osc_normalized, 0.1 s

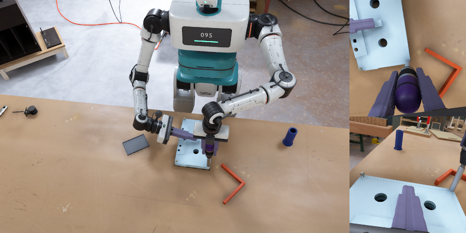R 417 -18 66, -1 95 -33, 100 1 1, 0. L 534 58 155, 1 0 -100, 2 100 0, 35. Base. Camera 1151 72 1210, -59 -14 -80, -16 99 -5

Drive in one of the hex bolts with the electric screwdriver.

[0.000, 0.000, 0.000, 0.000, 0.000, 0.000, 1.00, 0.000, 0.000, 0.000, 0.000, 0.000, 0.000, 0.62, 0.000, 0.000, 0.000]
